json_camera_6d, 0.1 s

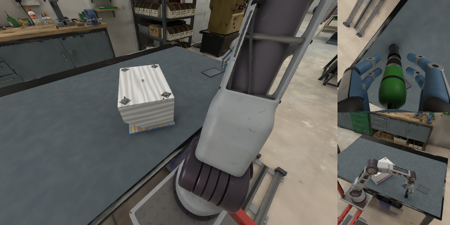R 344 -239 630, 0 70 72, -100 -5 4, 57, tips 19 -36 147, 18 38 147, -18 38 147, -18 -37 147. Base. Camera 436, 0 -70 -72
{"arm": {"position": [0.344, -0.239, 0.630], "rotation": [-0.068, 0.716, -0.694, -0.998, -0.052, 0.045], "gripper": 0.057, "thumb": [0.019, -0.036, 0.147], "index": [0.018, 0.038, 0.147], "middle": [-0.018, 0.038, 0.147], "ring": [-0.018, -0.037, 0.147]}, "base": [0.000, 0.000, 0.000]}

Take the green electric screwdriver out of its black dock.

{"arm": {"position": [0.344, -0.238, 0.630], "rotation": [-0.067, 0.717, -0.694, -0.998, -0.051, 0.044], "gripper": 0.056, "thumb": [0.019, -0.036, 0.147], "index": [0.018, 0.036, 0.147], "middle": [-0.018, 0.036, 0.147], "ring": [-0.018, -0.036, 0.147]}, "base": [0.000, 0.000, 0.000]}
